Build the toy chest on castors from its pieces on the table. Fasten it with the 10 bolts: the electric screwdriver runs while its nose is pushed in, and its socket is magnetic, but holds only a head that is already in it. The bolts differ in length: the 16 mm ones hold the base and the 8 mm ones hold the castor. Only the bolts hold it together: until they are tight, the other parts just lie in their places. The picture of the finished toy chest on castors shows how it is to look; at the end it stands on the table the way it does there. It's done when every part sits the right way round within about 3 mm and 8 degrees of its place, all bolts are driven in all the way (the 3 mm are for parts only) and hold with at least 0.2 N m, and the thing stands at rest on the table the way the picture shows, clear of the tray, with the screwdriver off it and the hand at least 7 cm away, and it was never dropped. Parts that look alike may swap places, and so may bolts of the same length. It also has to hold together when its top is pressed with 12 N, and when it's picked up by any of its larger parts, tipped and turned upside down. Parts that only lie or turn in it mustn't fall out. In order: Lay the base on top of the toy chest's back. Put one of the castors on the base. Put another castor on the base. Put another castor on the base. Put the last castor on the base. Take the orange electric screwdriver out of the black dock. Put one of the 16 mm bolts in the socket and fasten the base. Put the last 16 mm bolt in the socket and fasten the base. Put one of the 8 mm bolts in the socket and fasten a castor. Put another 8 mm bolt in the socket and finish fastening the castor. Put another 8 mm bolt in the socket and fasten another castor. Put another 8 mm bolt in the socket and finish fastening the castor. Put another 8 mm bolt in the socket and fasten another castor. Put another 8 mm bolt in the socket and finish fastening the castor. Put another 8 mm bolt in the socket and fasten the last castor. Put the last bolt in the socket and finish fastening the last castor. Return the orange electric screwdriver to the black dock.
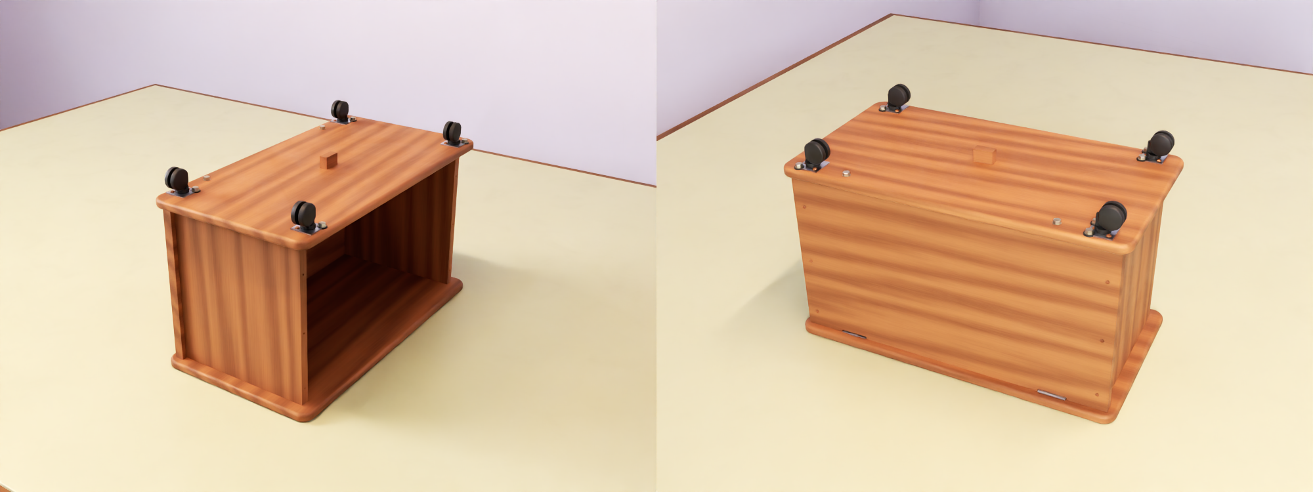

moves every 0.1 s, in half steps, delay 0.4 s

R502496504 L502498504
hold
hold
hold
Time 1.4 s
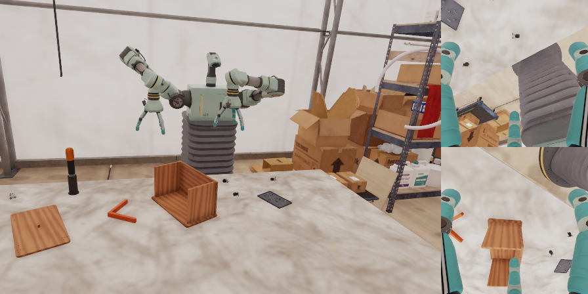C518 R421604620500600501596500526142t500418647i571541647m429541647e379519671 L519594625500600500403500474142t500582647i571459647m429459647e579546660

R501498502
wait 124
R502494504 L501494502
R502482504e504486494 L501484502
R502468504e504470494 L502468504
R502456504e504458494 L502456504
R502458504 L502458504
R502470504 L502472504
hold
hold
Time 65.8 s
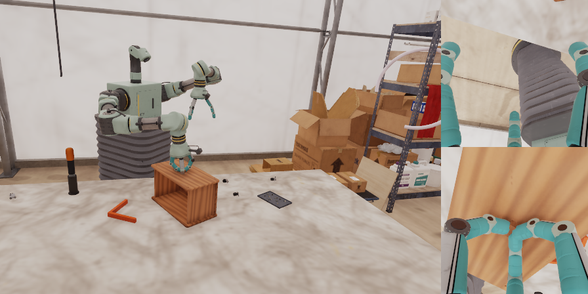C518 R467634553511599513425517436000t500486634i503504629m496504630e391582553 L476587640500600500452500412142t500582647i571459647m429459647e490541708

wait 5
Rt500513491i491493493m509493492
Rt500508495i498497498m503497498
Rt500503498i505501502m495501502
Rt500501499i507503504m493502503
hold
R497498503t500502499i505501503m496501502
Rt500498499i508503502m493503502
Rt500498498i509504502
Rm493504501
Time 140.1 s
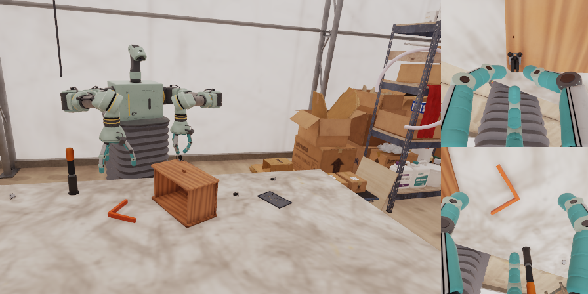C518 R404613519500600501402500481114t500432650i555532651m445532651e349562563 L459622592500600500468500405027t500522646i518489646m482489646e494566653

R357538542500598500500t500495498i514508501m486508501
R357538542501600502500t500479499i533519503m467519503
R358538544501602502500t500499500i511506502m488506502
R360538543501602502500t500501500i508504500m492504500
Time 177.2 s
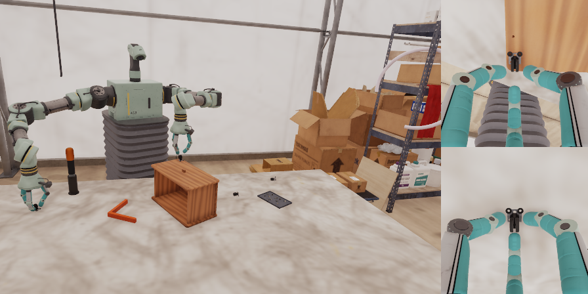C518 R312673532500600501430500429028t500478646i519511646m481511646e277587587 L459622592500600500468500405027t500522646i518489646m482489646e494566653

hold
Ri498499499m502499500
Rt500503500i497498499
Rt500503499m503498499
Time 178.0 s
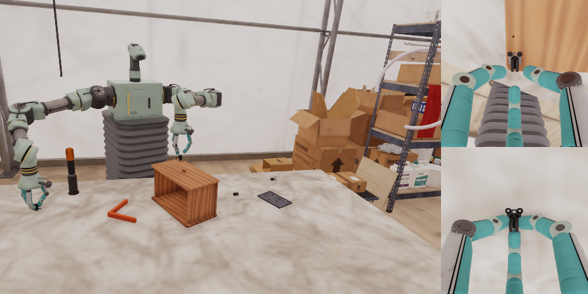C518 R312673532500600501430500429012t500484645i512507644m488507644e277587587 L459622592500600500468500405027t500522646i518489646m482489646e494566653

hold
hold
hold
hold
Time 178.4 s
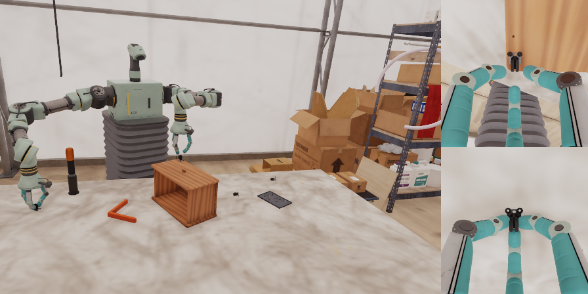C518 R312673532500600501430500429011t500485645i511507644m489506644e277587587 L459622592500600500468500405027t500522646i518489646m482489646e494566653

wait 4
Rm503498498
hold
L501494502
R501492502 L501488502
R501486502 L501478502
R501476502 L501468502
R499468503i497497498 L502460504
R499464503 L502460504
R500464504t500504498 L502466504
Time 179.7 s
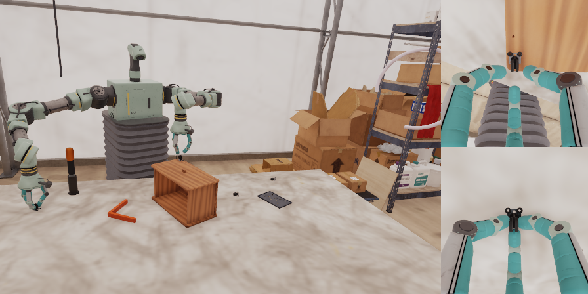C518 R312673532500600501430500429011t500485645i511507644m489506644e277587587 L459621592500600500468500405027t500522646i518489646m482489646e494566653

R502468504
R501476502
R501484502
Ri496497498
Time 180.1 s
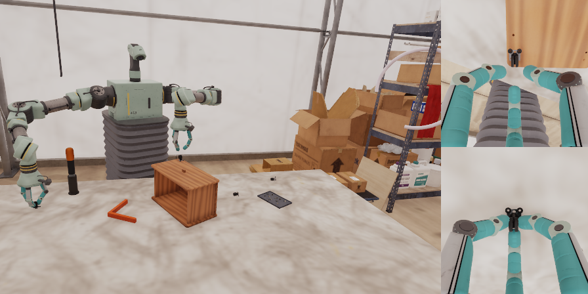C518 R312669532500600501430500429011t500485645i511506644m489506644e276585587 L459617592500600500468500405027t500522646i518489646m482489646e494562653

hold
L500496504
hold
hold
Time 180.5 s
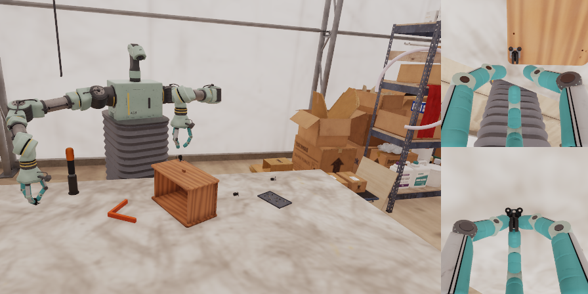C518 R312666532500600501430500429011t500485645i511506644m489506644e275584588 L459614592500600500468500405027t500522646i518489646m482489646e494561653

hold
B501504494
B503514480
B507527461
Rm503498499 B510538446
B512544437
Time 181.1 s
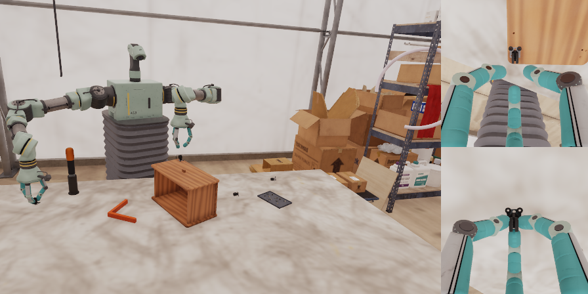C518 R312665532500600501430500429011t500485645i511506644m489506644e275584588 L459614592500600500468500405027t500522646i518489646m482489646e494561653

B512545436
Rt500503499 L498498501 B511540443
B508530457
B504516476
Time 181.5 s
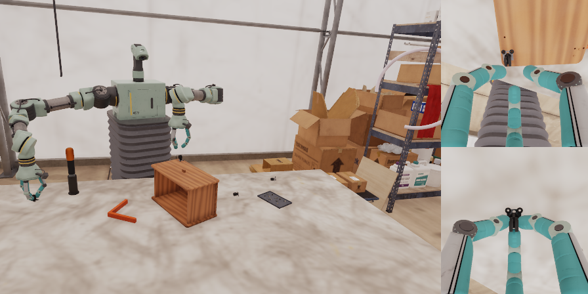C518 R306666541500600501424501435011t500485645i511506644m489506644e275584601 L457614588500600500460500408027t500522646i518489646m482489646e499561646

R494500500499500498500
hold
hold
hold
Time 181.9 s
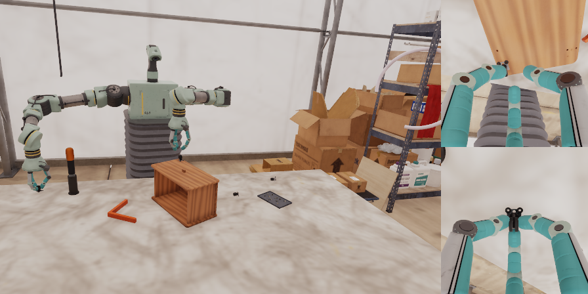C518 R300665560500600501414500448011t500485645i511506644m489506644e277584623 L457614582500600500446500416027t500522646i518489646m482489646e505561633

hold
hold
hold
hold
